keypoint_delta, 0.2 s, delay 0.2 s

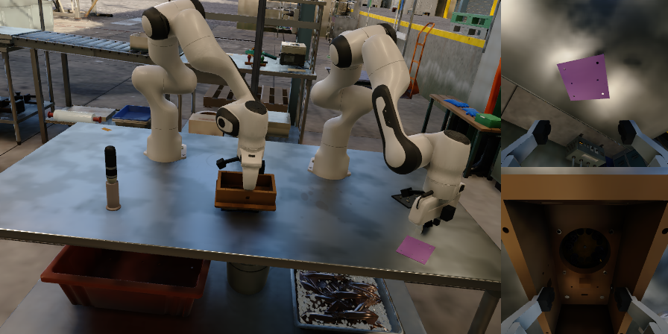R 40 604 1241, -2 99 15, -4 -15 99, 71. L 581 594 1020, 0 100 0, 80 0 59, 80. Camera 1460, 3 40 91, 100 -9 0

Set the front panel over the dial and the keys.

R499502501500500496500499505 L500500500
